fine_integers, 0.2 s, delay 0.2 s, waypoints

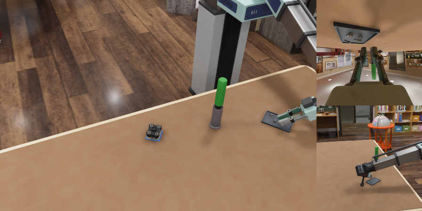R 663 -264 46, -41 -67 -61, 85 -53 0, 16. Base. Camera 1270 -1056 879, -69 30 -66, 40 92 0
66281,-26383,4649,21746,12125,-10655,1583,0,0,0

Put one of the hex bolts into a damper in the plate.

65933,-23311,4445,21048,12264,-10909,1583,4,-19,0
